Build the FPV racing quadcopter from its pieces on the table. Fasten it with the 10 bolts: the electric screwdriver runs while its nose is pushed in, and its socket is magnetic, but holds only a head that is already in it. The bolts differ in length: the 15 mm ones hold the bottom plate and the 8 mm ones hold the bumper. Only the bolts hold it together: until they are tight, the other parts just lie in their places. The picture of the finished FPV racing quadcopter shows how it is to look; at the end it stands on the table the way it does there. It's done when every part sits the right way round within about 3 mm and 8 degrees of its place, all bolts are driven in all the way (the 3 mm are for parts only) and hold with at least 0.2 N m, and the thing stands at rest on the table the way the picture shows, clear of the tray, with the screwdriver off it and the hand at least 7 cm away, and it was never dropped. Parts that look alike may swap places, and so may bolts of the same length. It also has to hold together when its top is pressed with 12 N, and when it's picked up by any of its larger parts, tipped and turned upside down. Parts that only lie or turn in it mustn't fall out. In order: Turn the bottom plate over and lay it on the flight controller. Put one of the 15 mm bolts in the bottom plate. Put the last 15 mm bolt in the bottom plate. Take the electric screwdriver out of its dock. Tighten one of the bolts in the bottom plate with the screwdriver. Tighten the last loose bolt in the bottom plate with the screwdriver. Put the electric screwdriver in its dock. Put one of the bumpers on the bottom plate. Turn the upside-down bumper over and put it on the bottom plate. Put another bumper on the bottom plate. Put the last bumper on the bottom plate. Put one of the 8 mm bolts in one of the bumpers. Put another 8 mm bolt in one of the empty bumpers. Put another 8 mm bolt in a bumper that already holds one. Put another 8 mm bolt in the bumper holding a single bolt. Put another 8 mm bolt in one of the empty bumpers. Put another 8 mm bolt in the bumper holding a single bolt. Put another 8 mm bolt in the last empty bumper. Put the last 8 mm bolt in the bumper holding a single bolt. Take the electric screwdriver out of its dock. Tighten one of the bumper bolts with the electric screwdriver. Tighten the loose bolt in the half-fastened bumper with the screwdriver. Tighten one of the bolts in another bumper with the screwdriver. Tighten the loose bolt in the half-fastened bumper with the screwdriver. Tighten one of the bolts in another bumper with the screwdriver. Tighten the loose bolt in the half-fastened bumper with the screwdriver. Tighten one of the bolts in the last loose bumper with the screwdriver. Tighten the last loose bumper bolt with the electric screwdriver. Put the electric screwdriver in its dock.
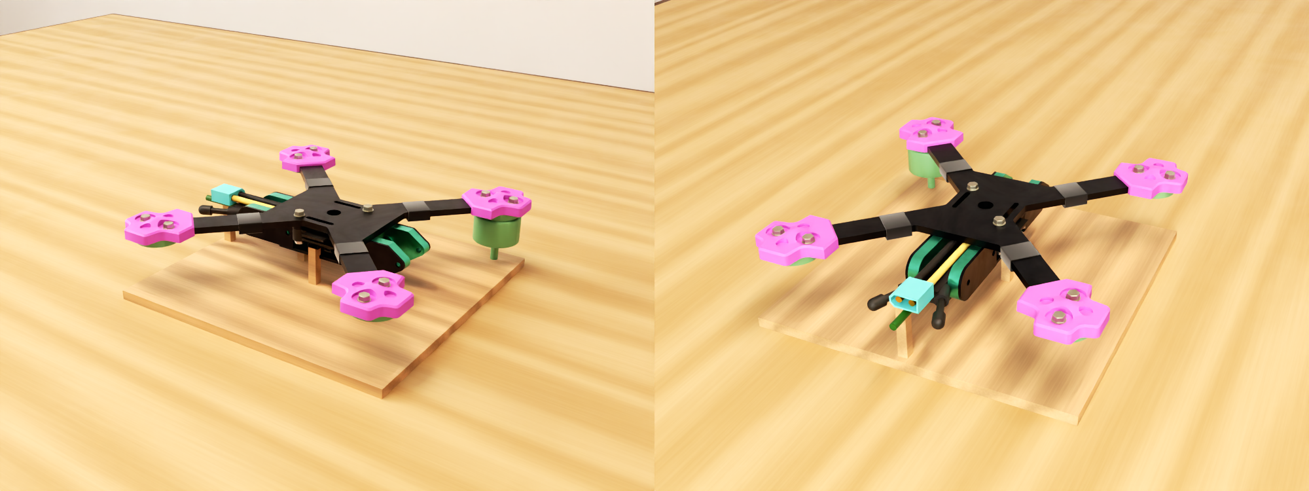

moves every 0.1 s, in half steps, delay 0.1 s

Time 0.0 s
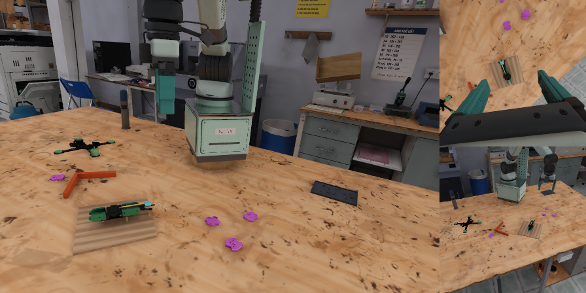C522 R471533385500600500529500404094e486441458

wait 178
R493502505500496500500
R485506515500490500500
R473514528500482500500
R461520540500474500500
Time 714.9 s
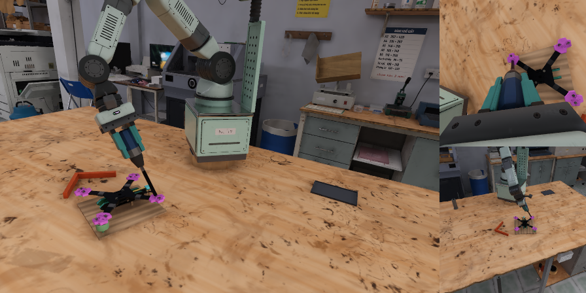C522 R445574410545588484426526438034e440458466

R507478496503500505500
R517472493505500515500
R528470488509500523500
R536472485512500528500
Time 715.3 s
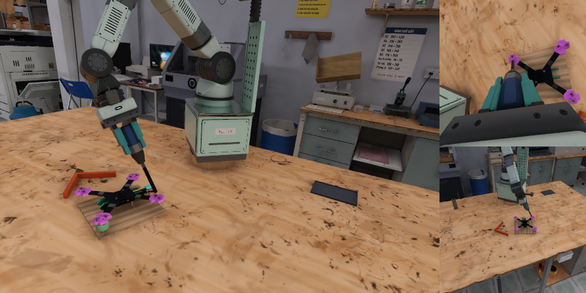C522 R447570409540590486425524438034e445454466

R540478484513500532500
R538484484511500535500
R538492484511500533500
R538496484513500532500
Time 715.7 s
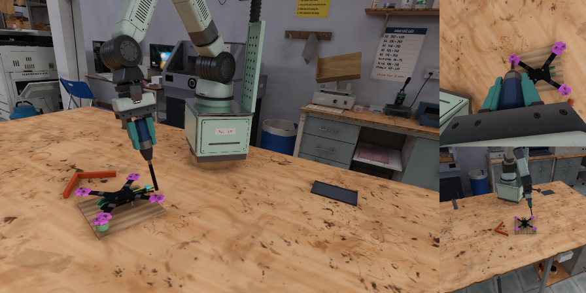C522 R455565406516598494421510440034e467446459

R532500487509500525500
R524502489506500519500
R513502493
hold
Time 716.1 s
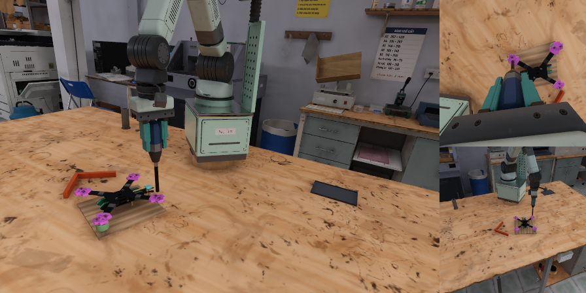C522 R461566403500600500420500440034e478445455

hold
hold
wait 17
R502500498
R505504493
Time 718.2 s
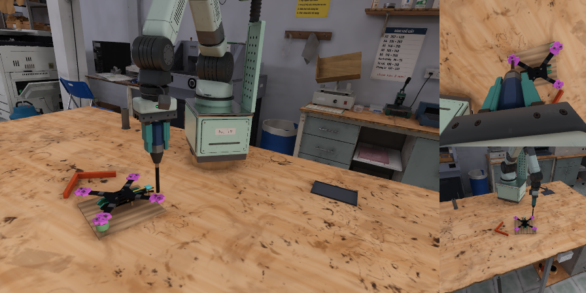C522 R462566403500600500420500440034e478445454

R508510490
R508514490
R505512495
R502510498
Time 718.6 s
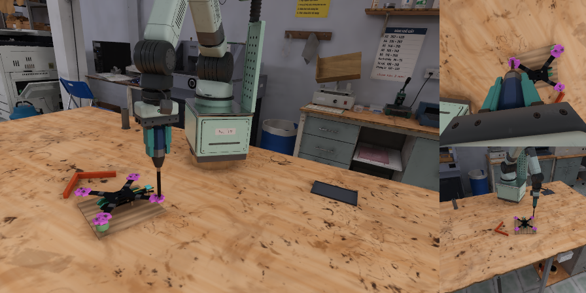C522 R463569401500600500420500440034e478447452

R500508500
R500510500
hold
hold
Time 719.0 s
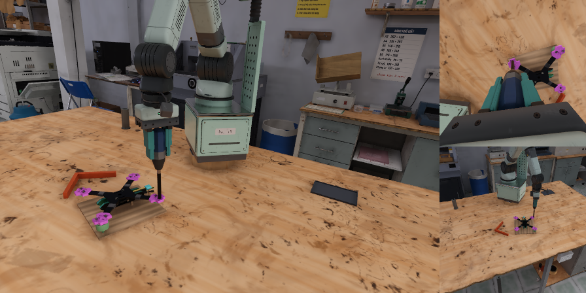C522 R463570401499600500420500440034e478447451

R500504500500500500500
hold
hold
R500506500
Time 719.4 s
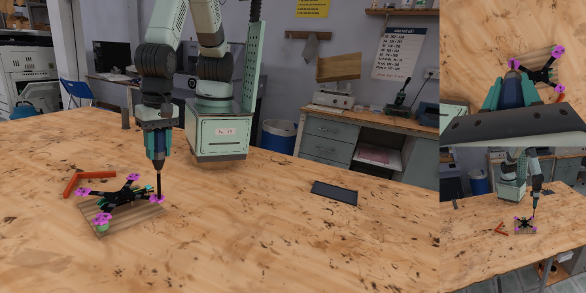C522 R463570401499600500420500440034e478448451

hold
hold
hold
hold
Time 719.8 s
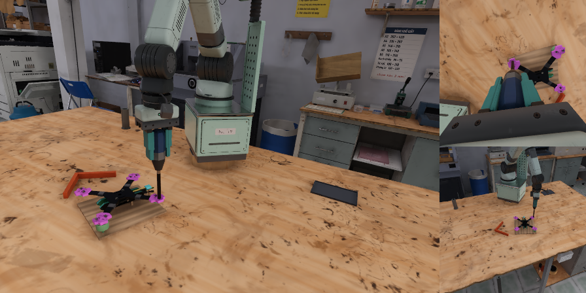C522 R463570401499600500420500440034e478448451

hold
hold
hold
hold
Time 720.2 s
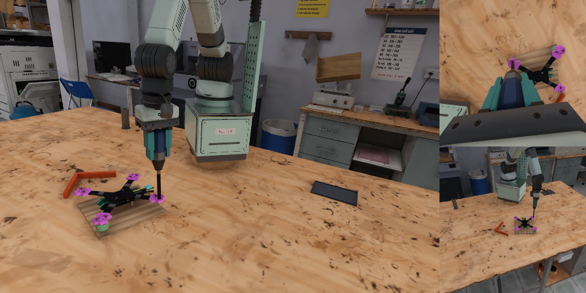C522 R463570401499600500420500440034e478448451

hold
hold
hold
hold
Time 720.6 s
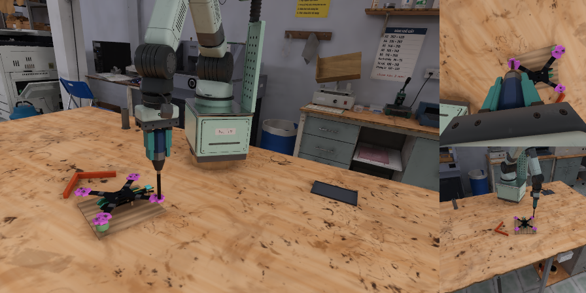C522 R463570401499600500420500440034e478448451

hold
R500506500
hold
R500508502
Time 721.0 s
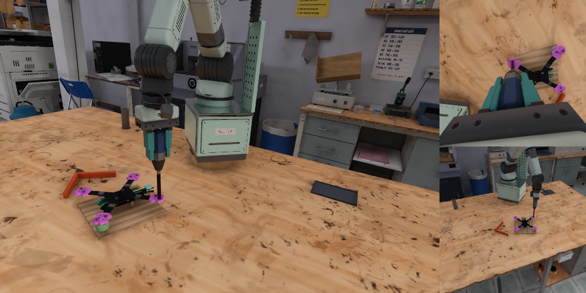C522 R463570401499600500420500440034e478448451

hold
R500508500
hold
hold
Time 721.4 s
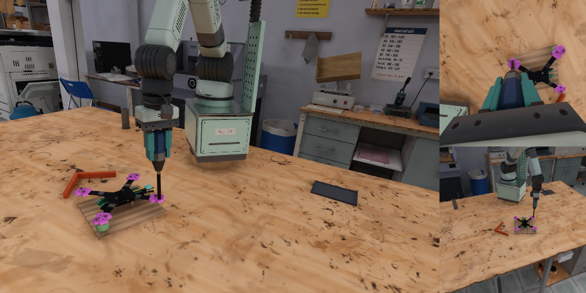C522 R463571401499600500420500440034e478448451

hold
hold
R498506502
hold
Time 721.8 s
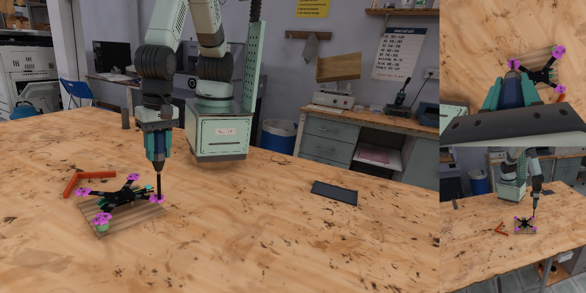C522 R463571401499600500420500440034e478448451

hold
R500508500
hold
hold
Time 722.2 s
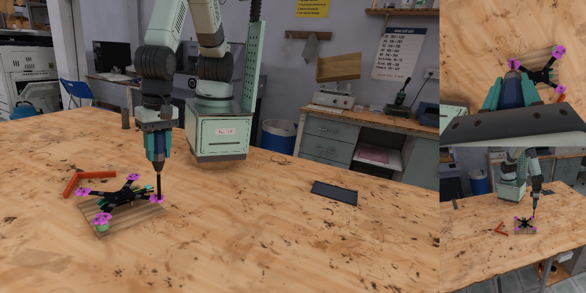C522 R463571401500600500420500440034e477448451

hold
hold
hold
hold
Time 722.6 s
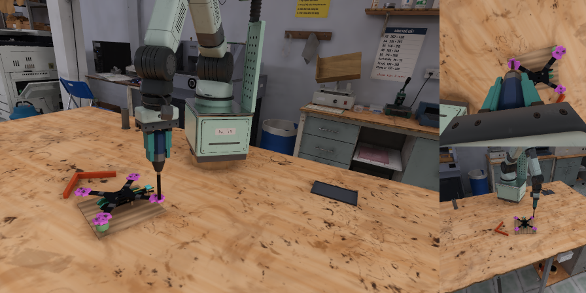C522 R463571401499600500420500440034e477448450

hold
hold
hold
hold
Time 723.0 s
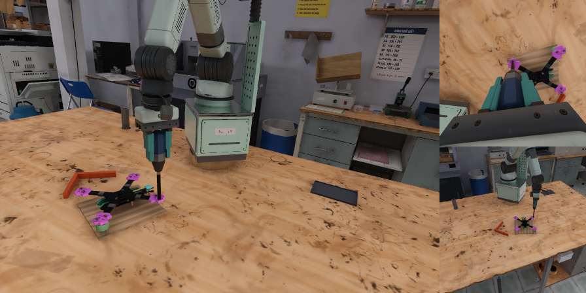C522 R463571401499600500420500440034e478448450

hold
hold
hold
hold
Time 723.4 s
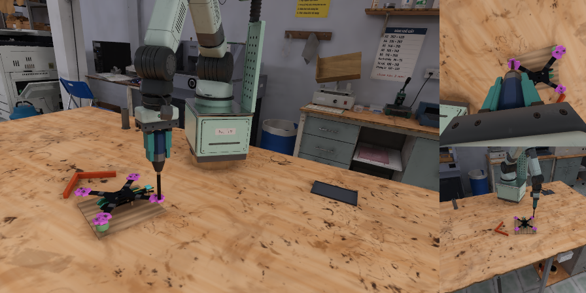C522 R463571401499600500420500440034e478448450

hold
hold
hold
hold
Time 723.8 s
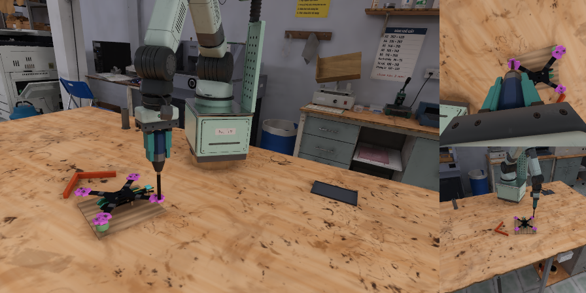C522 R463571401499600500420500440034e478448450

hold
hold
hold
hold
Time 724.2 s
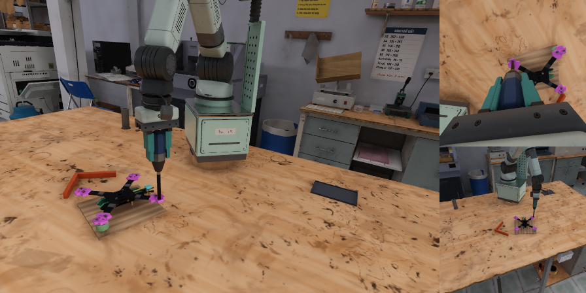C522 R463571401499600500420500440034e478448450

hold
hold
hold
hold
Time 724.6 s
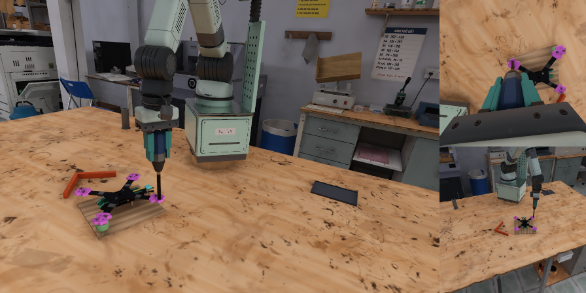C522 R463571401499600500420500440034e478448450

hold
hold
hold
hold
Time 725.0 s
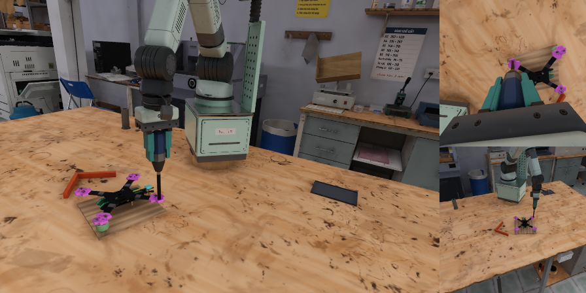C522 R463571401499600500420500440034e478448450

hold
hold
hold
hold
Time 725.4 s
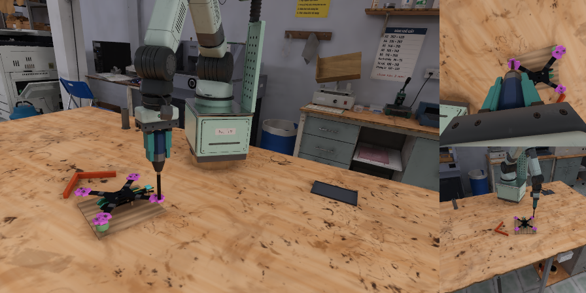C522 R463571401499600500420500440034e478448450

hold
hold
hold
hold
hold
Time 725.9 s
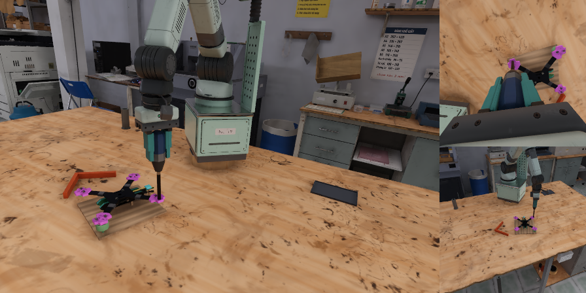C522 R463571401499600500420500440034e478448450

hold
R498506502
R495504503499500494500
R487504505496500489500e459504510
R479506508494500483500
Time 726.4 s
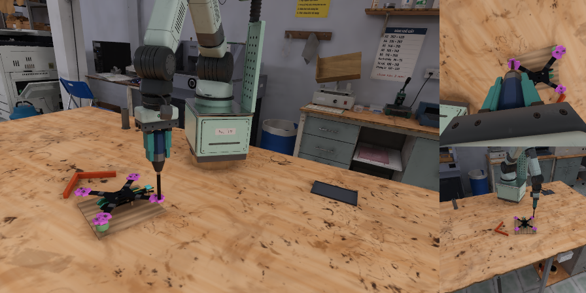C522 R462571401502600499420502440034e474448452

R473508509493500477500
R472508512493500475500
R470508512493500473500
R471510510493500475500
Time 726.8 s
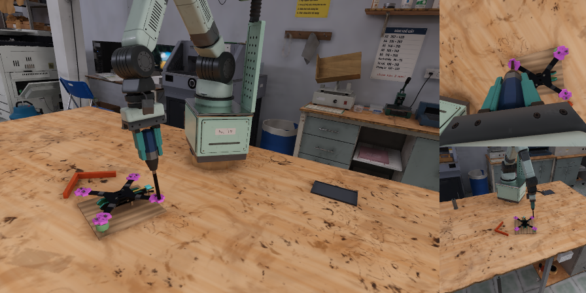C522 R457571403519598494421512440034e458451457

R471512510493500475500
R473512509493500475500
R473510509491500475500
R479508506494500481500
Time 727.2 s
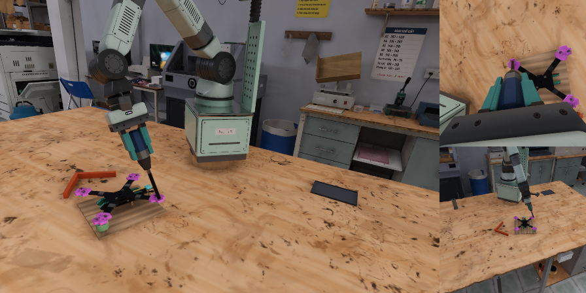C522 R450573405539591488425524439034e443457463

R487506505495500487500
hold
R498496502
R500490500
